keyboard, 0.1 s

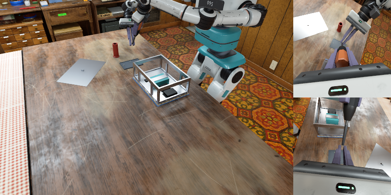R -97 602 1268, 13 73 -67, -95 -10 -30, 10. L -60 479 1187, -24 85 47, 54 -29 79, 34. Base. Camera 1522, 0 65 76, 100 0 0

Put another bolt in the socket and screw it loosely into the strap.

R> a1 r2 w3 i1 L> d3 r3 s6 k1 x10
